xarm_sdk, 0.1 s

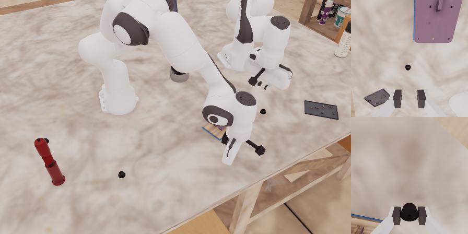R 586 -85 804, 0 0 -100, 54 -84 0, 26. L 439 153 948, 0 -1 -100, -97 -24 0, 24. Camera 1107 -634 1705, -63 34 -70, 48 88 0
right.set_servo_cartesian([585.9, -85.3, 804.4, -179.9, 0.0, 32.8])
right.set_gripper_position(281)
left.set_servo_cartesian([438.8, 153.4, 948.4, 179.9, -0.3, -76.0])
left.set_gripper_position(259)

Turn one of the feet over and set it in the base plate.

right.set_servo_cartesian([580.1, -85.7, 819.4, -179.2, -0.1, 25.8])
right.set_gripper_position(151)
left.set_servo_cartesian([438.7, 153.6, 948.6, 179.9, -0.4, -76.0])
